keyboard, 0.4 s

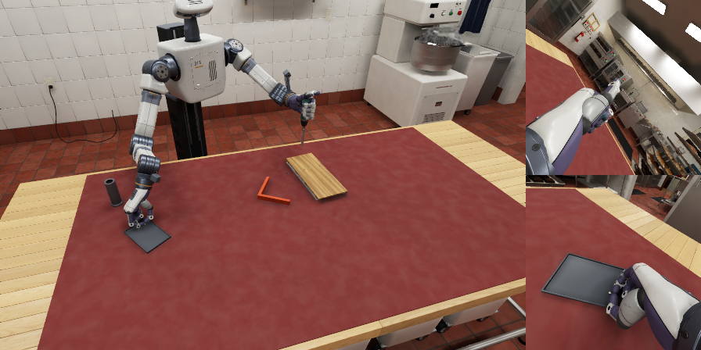R -433 836 825, 28 94 -22, -75 7 -65, 0, tips 18 41 105, 19 54 106, 7 45 63, -11 43 56, -22 41 51. L 150 502 1087, -20 -5 -98, -98 6 20, 0, tips 66 -95 79, 22 -45 77, 5 -42 76, -11 -39 75, -29 -45 76. Base. Camera 833, 0 59 81, 100 0 0

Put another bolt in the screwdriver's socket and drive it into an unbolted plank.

R> d1 r7
